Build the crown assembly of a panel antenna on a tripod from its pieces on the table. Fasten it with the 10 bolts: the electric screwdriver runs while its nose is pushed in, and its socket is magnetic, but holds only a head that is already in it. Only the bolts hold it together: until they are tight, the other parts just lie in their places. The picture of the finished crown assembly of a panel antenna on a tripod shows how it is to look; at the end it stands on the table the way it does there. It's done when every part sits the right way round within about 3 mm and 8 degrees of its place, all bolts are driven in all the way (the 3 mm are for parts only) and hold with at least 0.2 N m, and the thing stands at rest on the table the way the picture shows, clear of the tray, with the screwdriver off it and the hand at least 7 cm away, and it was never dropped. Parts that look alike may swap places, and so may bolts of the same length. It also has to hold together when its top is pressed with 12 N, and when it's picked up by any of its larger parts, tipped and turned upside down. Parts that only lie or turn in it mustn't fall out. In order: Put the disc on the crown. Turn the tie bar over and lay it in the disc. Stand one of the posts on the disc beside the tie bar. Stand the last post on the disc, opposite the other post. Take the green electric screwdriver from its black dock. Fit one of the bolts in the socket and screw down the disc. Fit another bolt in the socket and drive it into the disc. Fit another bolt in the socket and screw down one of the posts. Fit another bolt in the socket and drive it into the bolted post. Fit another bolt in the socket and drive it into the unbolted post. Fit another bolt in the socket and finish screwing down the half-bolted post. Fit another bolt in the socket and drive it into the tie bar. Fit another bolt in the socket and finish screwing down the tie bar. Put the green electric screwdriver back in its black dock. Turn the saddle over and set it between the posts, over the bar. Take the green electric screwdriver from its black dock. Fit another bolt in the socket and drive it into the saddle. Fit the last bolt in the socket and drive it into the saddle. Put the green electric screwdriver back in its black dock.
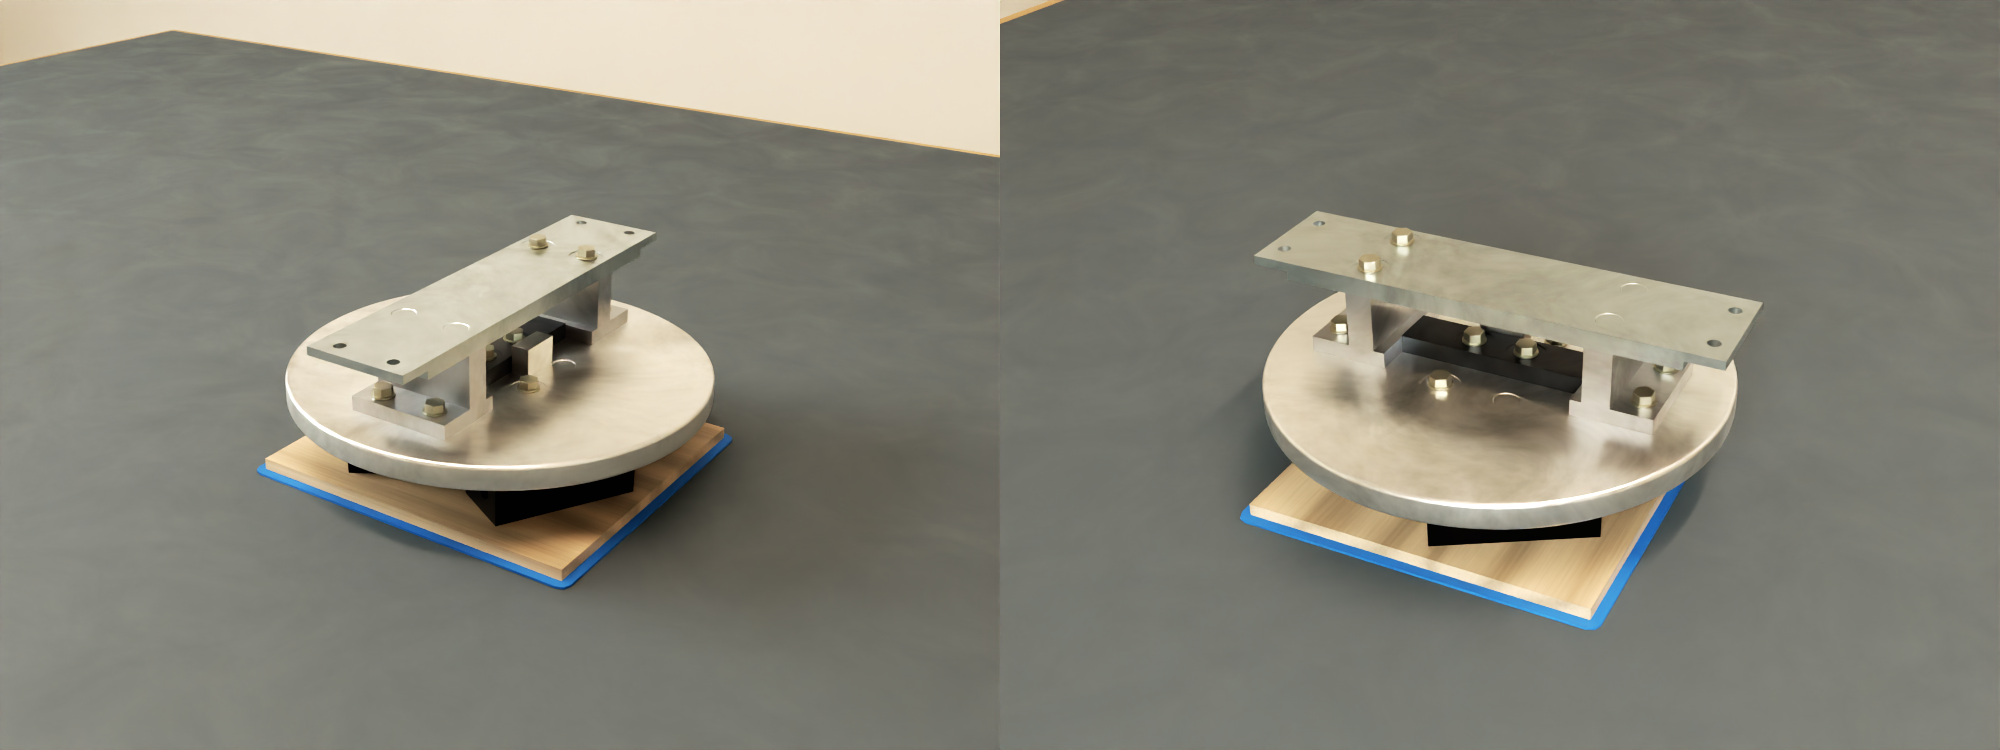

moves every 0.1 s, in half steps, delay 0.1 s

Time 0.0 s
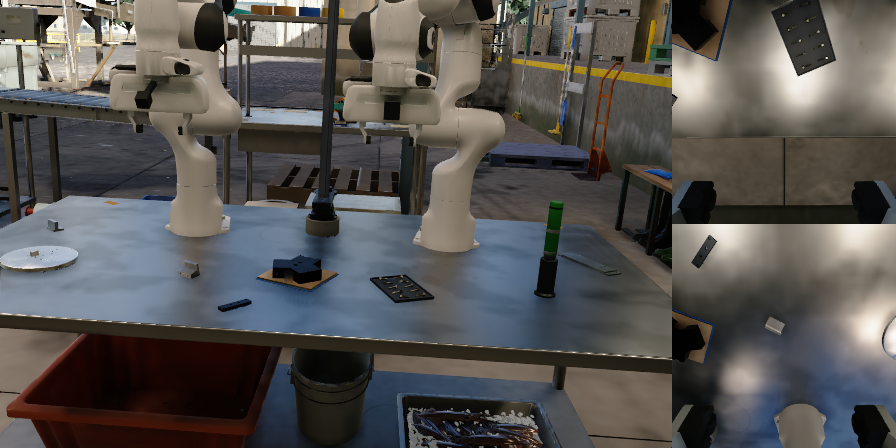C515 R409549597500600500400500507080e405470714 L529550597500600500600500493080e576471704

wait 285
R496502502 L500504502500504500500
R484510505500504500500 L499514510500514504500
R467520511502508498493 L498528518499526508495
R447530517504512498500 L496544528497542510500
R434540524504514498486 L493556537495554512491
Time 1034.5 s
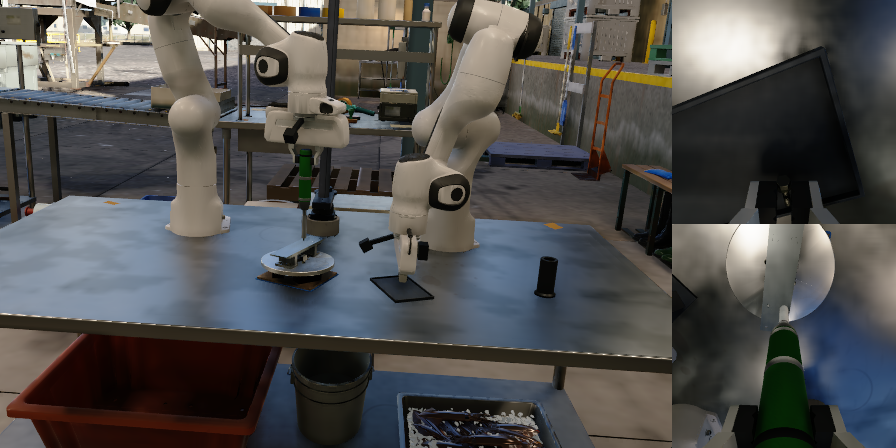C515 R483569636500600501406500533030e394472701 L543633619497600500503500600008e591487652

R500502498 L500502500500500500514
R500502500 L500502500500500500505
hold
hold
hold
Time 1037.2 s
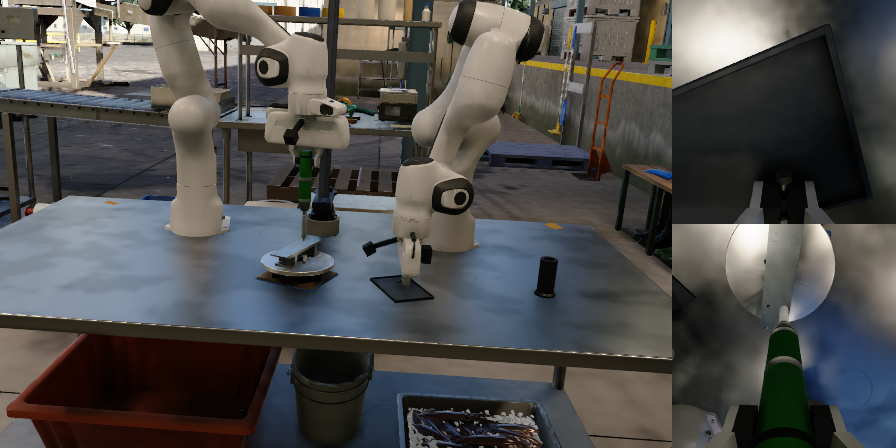C515 R484569636500600501406500533030e395472701 L545635619497600500503500600003e591489651

hold
R498504500
hold
R500506500
R500506500
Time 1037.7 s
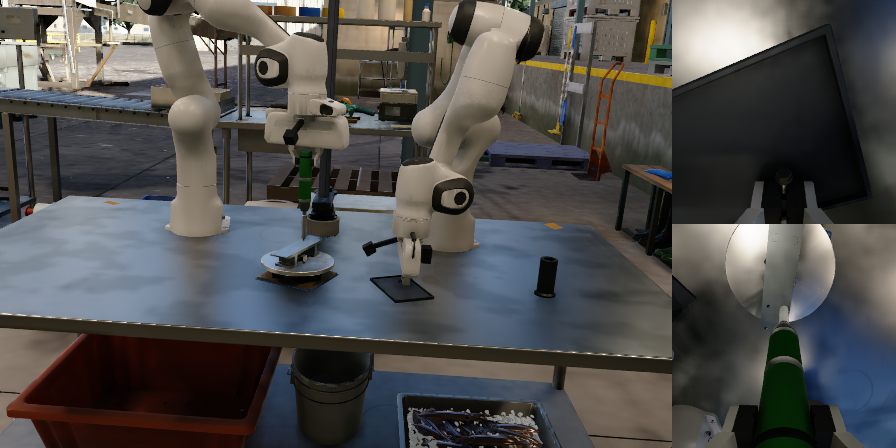C515 R484569636500600501406500533030e395472701 L545635619497600500503500600003e591489651

hold
L500494500
L500486498
R498506498 L497476492500492502500
L493468485502482504500
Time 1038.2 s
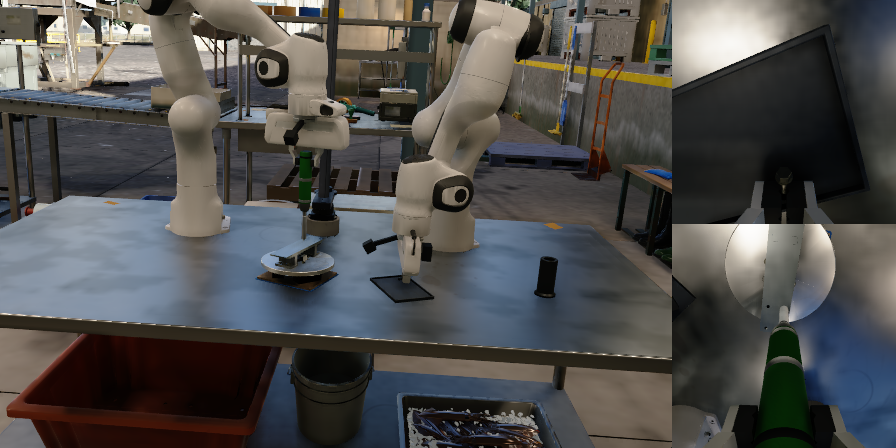C515 R484570636500600501406500533030e395472701 L545633618497600500503500600003e591488652

L485460467503466508500e534490521
L479454448505448514500e557502513
L474450432508434517500e561510507
L468446427510428517500
L466446427512426517500
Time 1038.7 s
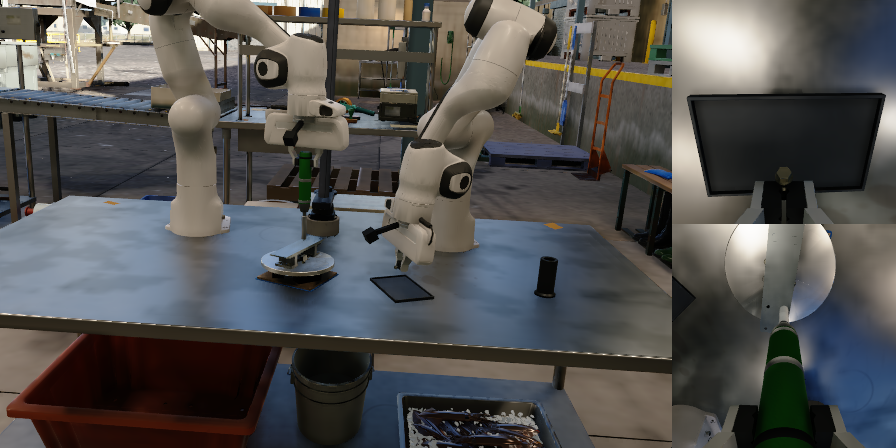C515 R483570636501600501406500533030e395472701 L540621606487599501460494591003e601486657

L466448427516428517500
L468450427517428517500
R500506500 L466450427519428516500
L468452434521428514500
R500506500 L471458444523430516500e491502493
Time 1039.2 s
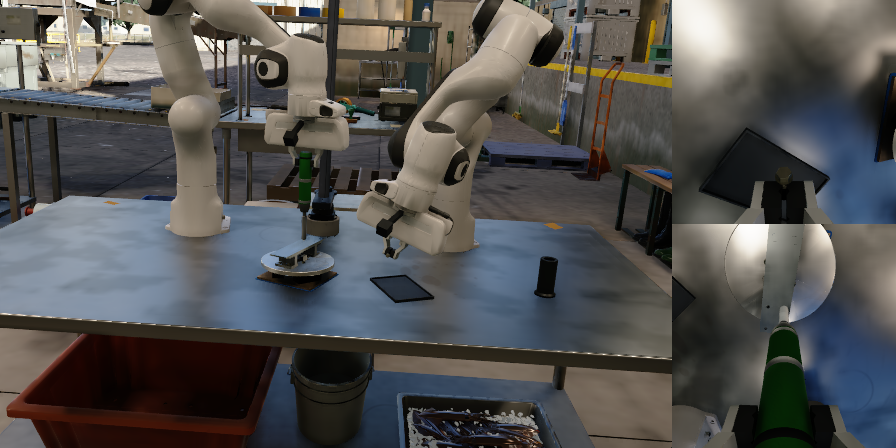C515 R484570636500600501406500533030e395472701 L531607587471596503414473543003e605488656

R500506500 L474464458525432516500
R500508500 L479472468527432516500
L482480479529432514500
L483486491531434513500
L488490505535436515500
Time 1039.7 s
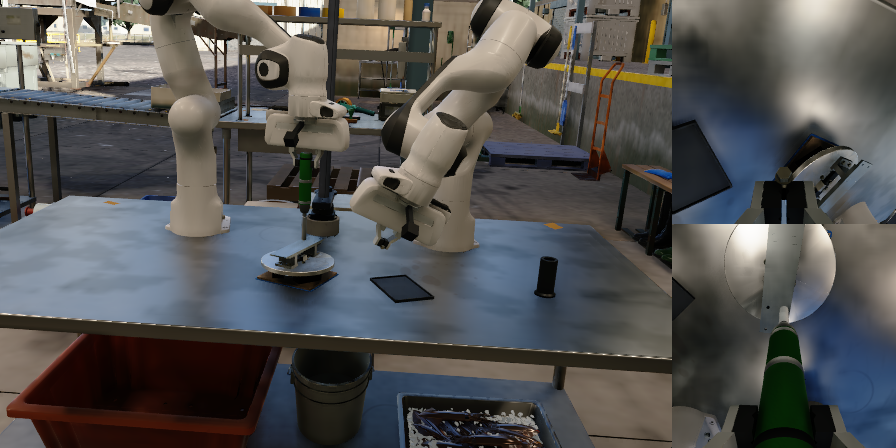C515 R484571636500600501406500533030e396472701 L525599578456590503413458474003e604489654

L491496515537436515500
R500506500 L494500521539436515500
L492500523541438514500
R500506500 L494500523543440514500
R498506500 L492500521545442514500e505498506
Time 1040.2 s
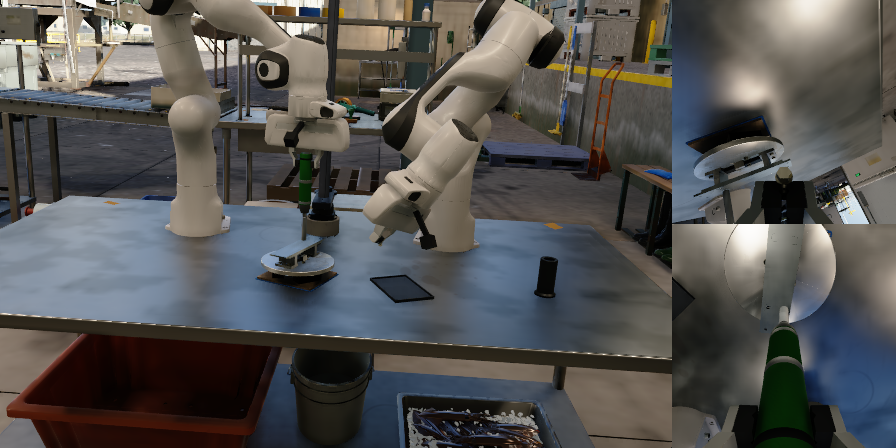C515 R484571636500600501406500533030e396472701 L523598582442581504452470417003e606489656

R498508500 L492498521547444514500
L494498521549446514500
L496498522551448514500
L494500525553448513500
L492500523555448513500
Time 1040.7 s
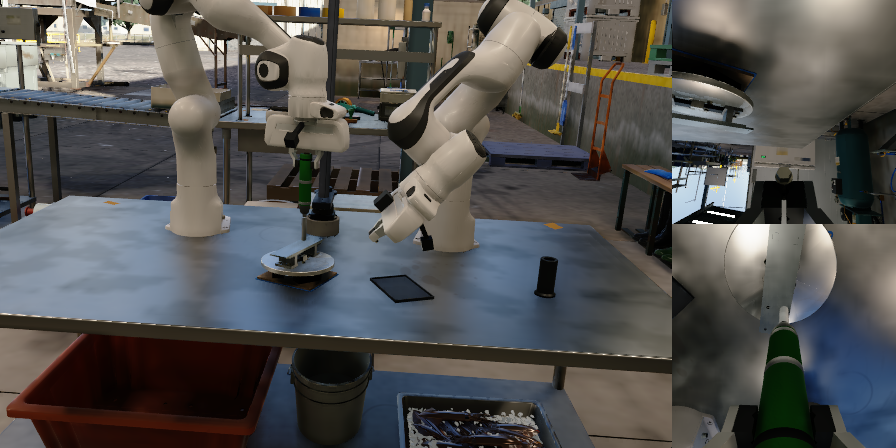C515 R484571636500600501405500532030e396472701 L521598588430571505504511401003e608488657

L490500523557452513500
L492500523557454513500
L492498523557454513500
L492498521559456513500
L492500521563460513500
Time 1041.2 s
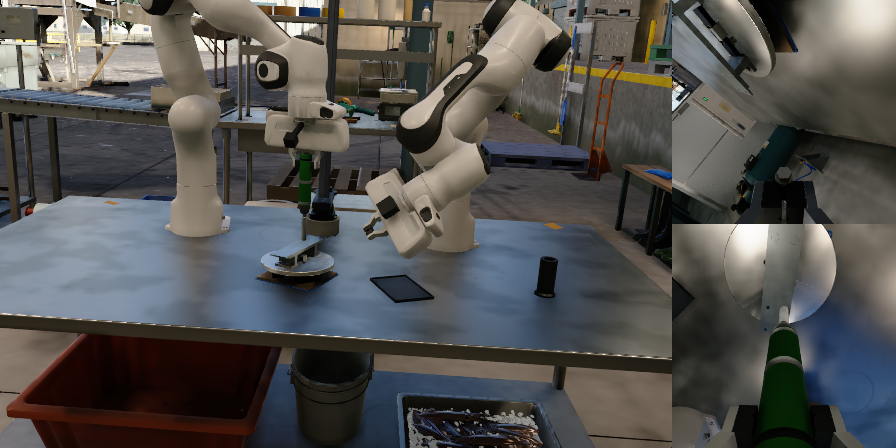C515 R484571636500600501406500533030e396472701 L519598594419559505540561432003e611489657

L492500523563462513500
L492498525563462513500
L492496523565464512500
L490498523567466512500
L490498523569470512500
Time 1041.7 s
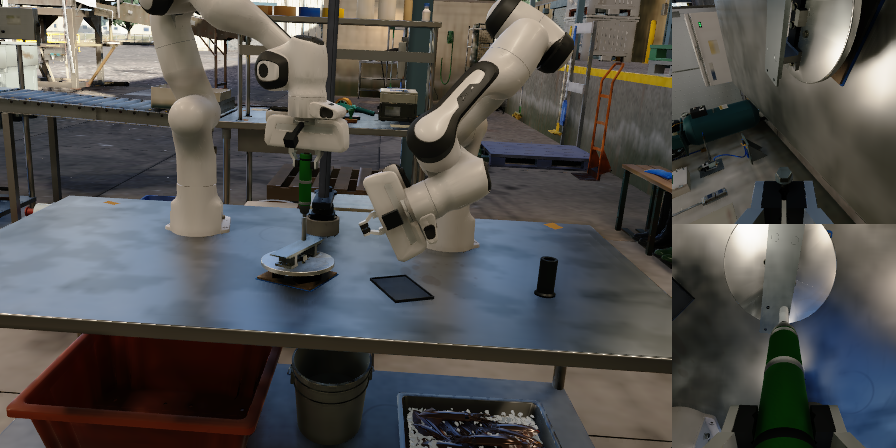C515 R484571636500600501406500533030e396472701 L516597600411545506545589496003e613490658

L490500525569472512500
L492500525569474512500
L492500525569474512500
L494498521571476512500
L494498521571480512500
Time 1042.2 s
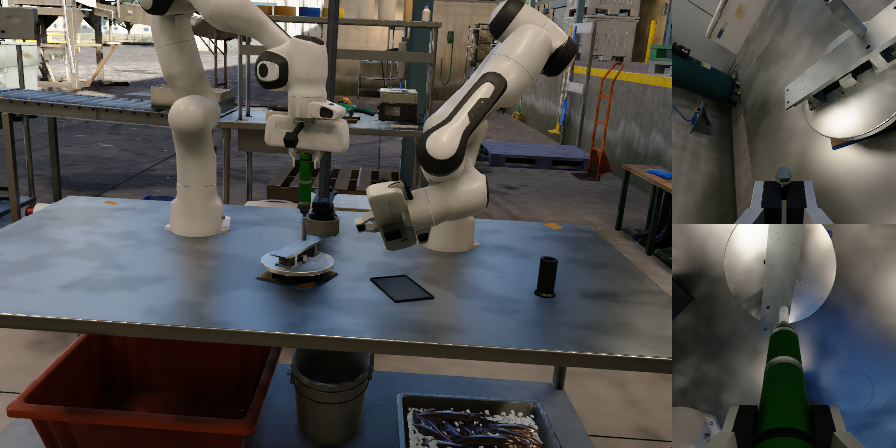C515 R484571636500600501406500533030e396472701 L514597607405531507528573562003e614492656

L495500514547488508500
L499500506518496504500
hold
hold
hold
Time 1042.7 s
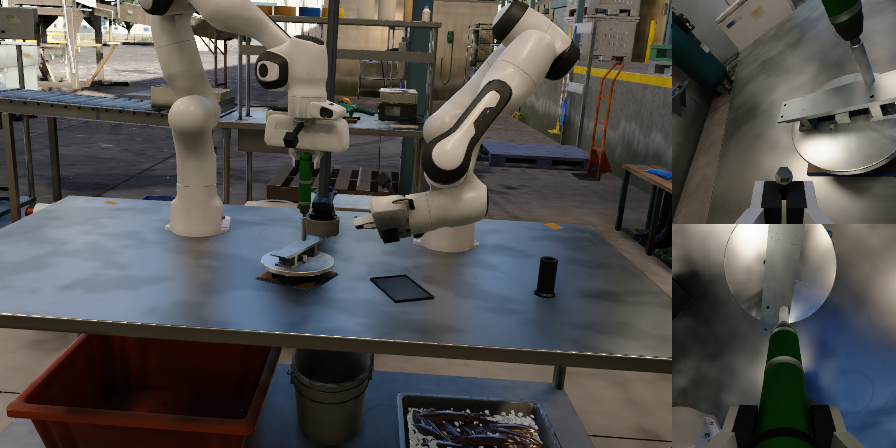C515 R484571636500600501406500533030e396472701 L513597609403524507519554582003e616494655

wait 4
L499500508522494502500
L495500516553488507500e514514495
L494500521565488510500
L494498519561490511500
L495498514547494508500
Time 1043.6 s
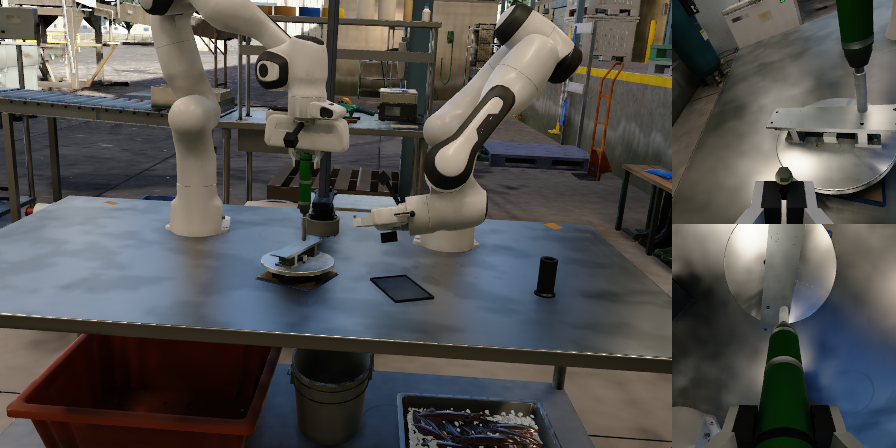C515 R484571636500600501406500533030e396472701 L513597612402517507512526596003e618496654

L499500508531496505500
L500500504516498505500
hold
L500500502502500500500
hold
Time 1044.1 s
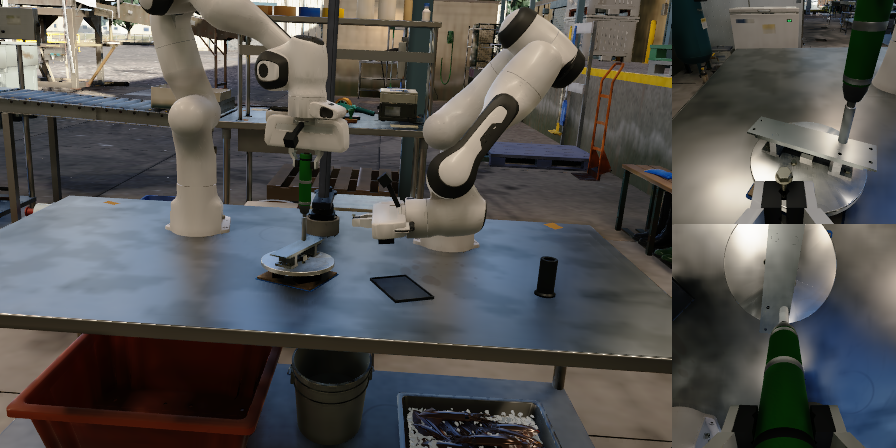C515 R484571636500600501406500533030e396472701 L512597614401510507507501600003e620498653

hold
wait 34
R498508498
hold
hold
hold
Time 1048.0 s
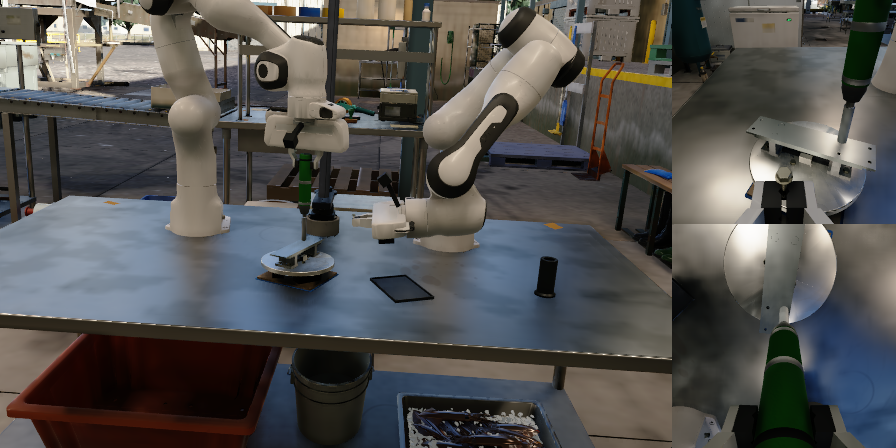C515 R483571636501600501406500533030e396472701 L512597614401511507507501600003e619497653

hold
hold
hold
hold
hold
hold
hold
hold
hold
hold
hold
hold
hold
hold
hold
hold
hold
hold
hold
hold
hold
hold
hold
R498508500
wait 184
R500498500
R500484498
R505466494
R513450487e494502497
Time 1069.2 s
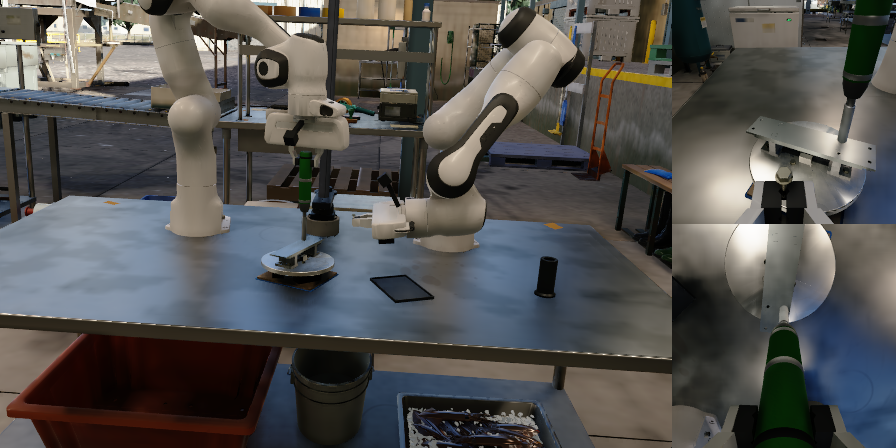C515 R484569636500600501406500533030e395472701 L512597614401511507507501600003e619497653

R534434473
R551430459
R564432450
R567438444
R569442444
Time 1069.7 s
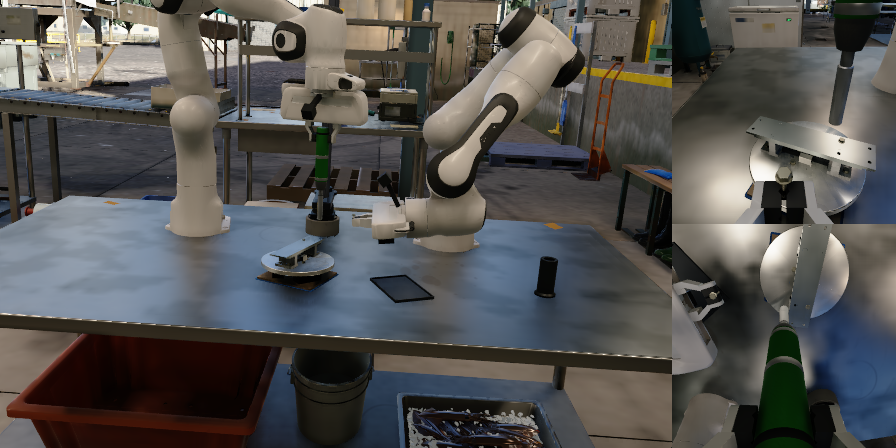C515 R495553626500600501406499533030e403472701 L512597614401511507507500600003e619497653

R568444448
R566458452
R558476455
R536502473
R513516491
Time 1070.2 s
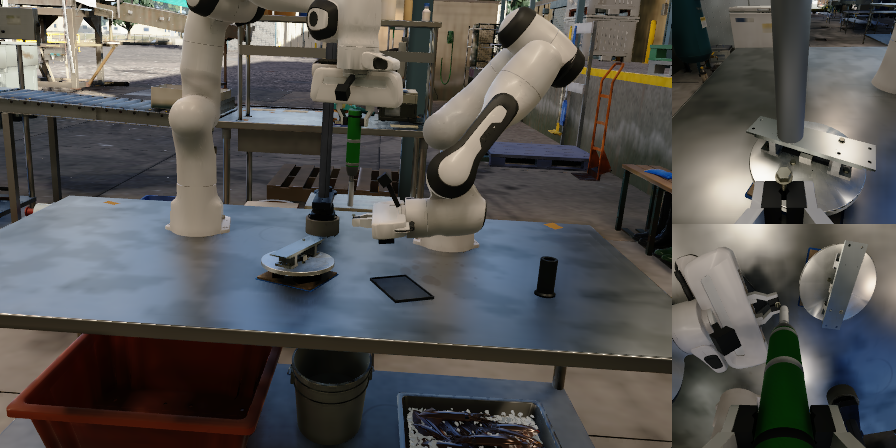C515 R512542614500600501406499533030e427475699 L512597614401511507507501600003e619497653

R500516500
R500508500
R500500500
hold
L500498500
hold
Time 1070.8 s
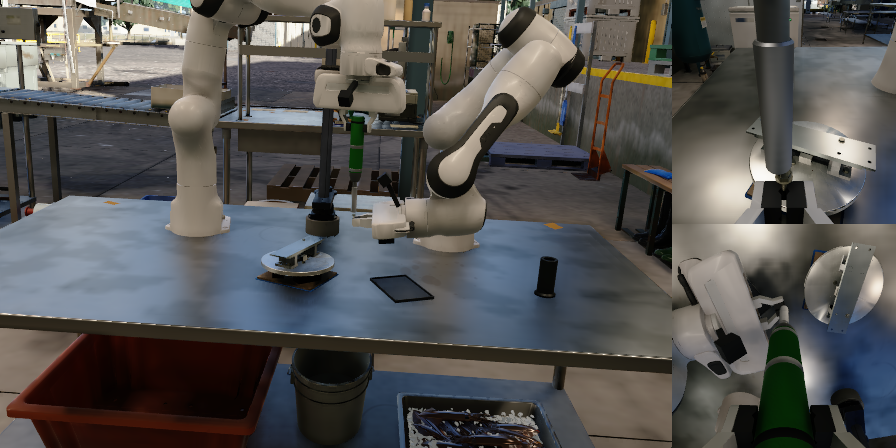C515 R512546613500600500406500533030e430476699 L512597614401511507507501600003e619497653

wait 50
R502498502
R502498504
R500500504
R500502502
R500504500
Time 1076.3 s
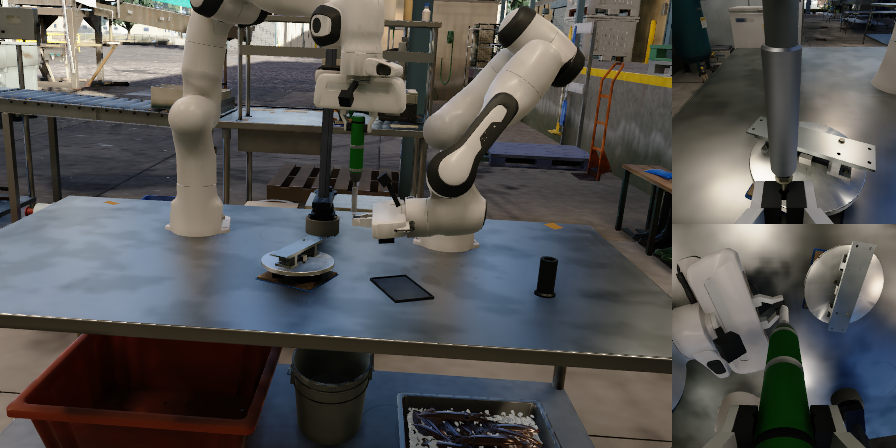C515 R512546614500600500406500533030e430476699 L512597614401511507507501600003e619497653

R500504500
R500506498
R500508498
R500512500
R498514500
